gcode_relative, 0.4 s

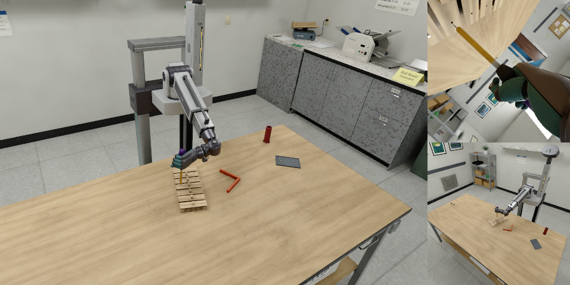R 528 -280 942, -71 -70 -8, 70 -68 -20, 0, tips 36 64 102, 19 31 74, 5 29 74, -8 26 68, -20 28 67. Base. Camera 1591 -749 1815, -69 47 -55, 53 85 6

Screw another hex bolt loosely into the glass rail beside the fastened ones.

G91 G1 X0.2 Y1.0 Z-1.0
M100 (ring) 0.3 0.0 1.0
M100 (little) 0.1 0.0 -1.0
